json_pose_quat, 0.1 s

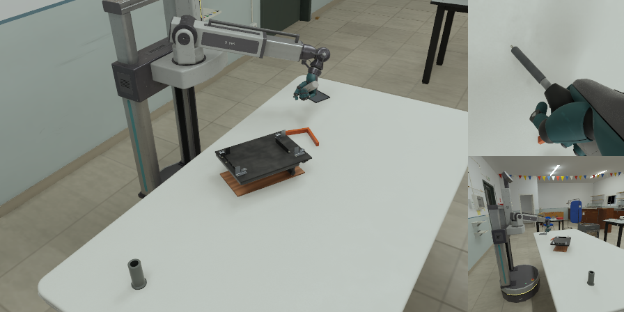R 509 196 109, -40 -86 -33, 35 19 -92, 0, tips 37 65 102, 19 31 73, 6 29 74, -8 26 68, -21 27 68. Base. Camera 1379 -1503 1103, -49 66 -57, 82 56 -4
{"arm": {"position": [0.509, 0.196, 0.109], "rotation": [0.056, -0.270, -0.769, 0.577], "gripper": 0.000, "thumb": [0.037, 0.065, 0.102], "index": [0.019, 0.031, 0.073], "middle": [0.006, 0.029, 0.074], "ring": [-0.008, 0.026, 0.068], "little": [-0.021, 0.027, 0.068]}, "base": [0.000, 0.000, 0.000]}

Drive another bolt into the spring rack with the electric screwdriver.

{"arm": {"position": [0.511, 0.142, 0.123], "rotation": [0.032, -0.300, -0.753, 0.585], "thumb": [0.034, 0.071, 0.098], "index": [0.020, 0.030, 0.067], "middle": [0.006, 0.029, 0.071], "ring": [-0.008, 0.027, 0.057], "little": [-0.018, 0.028, 0.053]}}
